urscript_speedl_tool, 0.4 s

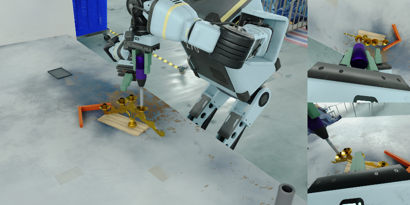R -106 543 1105, -27 34 -90, -96 0 29, 0. L -37 434 1023, -1 100 -1, -80 0 60, 36. Base. Camera 1442, 0 48 88, 100 -1 0

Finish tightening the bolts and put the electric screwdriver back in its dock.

speedl(in_tool([0.000, 0.000, 0.000, 0.00, 0.00, 0.00]), a=5) # right
rq_move(255) # right
speedl(in_tool([0.000, 0.000, 0.000, 0.00, 0.00, 0.00]), a=5) # left
rq_move(254) # left
set_base([0.000, 0.000, 0.000])
